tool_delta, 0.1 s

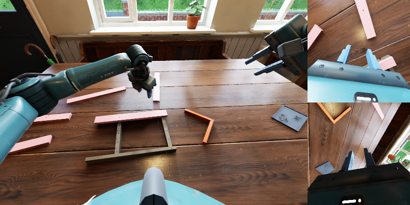R 297 159 337, -12 76 63, -61 -56 56, 32. L -43 353 464, 4 94 34, 81 16 -56, 48. Base. Head 0 42. Camera 436, 0 67 74, 100 0 0

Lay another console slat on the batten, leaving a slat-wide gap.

L545501519508514466500 E500501
